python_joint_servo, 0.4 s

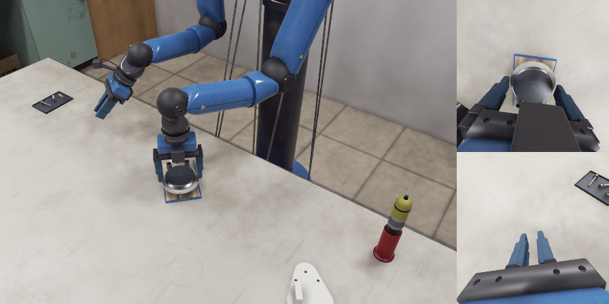R joints 4 -15 114 -21 -62 -149, 470 -309 66, 56 -35 -75, -52 -85 0, 21. L joints -19 18 84 0 -102 64, 519 67 51, 0 0 -100, 71 -70 0, 94. Torso joints 677. Base. Camera 1096 659 818, -61 -46 -65, -60 80 0
right.servo_j([0.063, -0.257, 1.984, -0.360, -1.086, -2.593])
right.gripper.move(0.021)
left.servo_j([-0.328, 0.307, 1.466, -0.002, -1.773, 1.116])
left.gripper.move(0.094)
torso.move(0.677)
base.move(0.000, 0.000, 0.000)

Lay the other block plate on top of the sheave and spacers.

right.servo_j([0.061, -0.256, 1.984, -0.361, -1.087, -2.592])
left.servo_j([-0.228, 0.301, 1.586, -0.033, -1.869, 0.983])
left.gripper.move(0.082)
